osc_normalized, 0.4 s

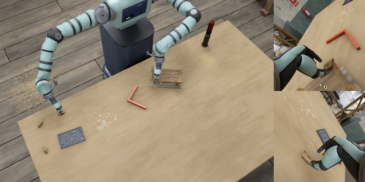R 379 -709 55, 1 -9 -100, 99 16 -1, 18, tips 13 18 104, 12 61 105, 6 36 62. L 517 -89 104, 2 -4 -100, -82 57 -4, 15, tips 12 -20 105, 13 -59 105, 5 -36 62. Base. Camera 1254 -688 1492, -44 27 -86, 53 85 0

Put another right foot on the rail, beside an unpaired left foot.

[0.009, -0.004, -0.135, 0.002, 0.001, -0.014, 0.56, 0.000, 0.000, 0.000, 0.000, 0.000, 0.000, 0.000, 0.000, 0.000, 0.000, 0.000, 0.000, 0.000, 0.000, 0.000, 0.64, 0.000, 0.000, 0.000, 0.000, 0.000, 0.000, 0.000, 0.000, 0.000, 0.000, 0.000, 0.000]
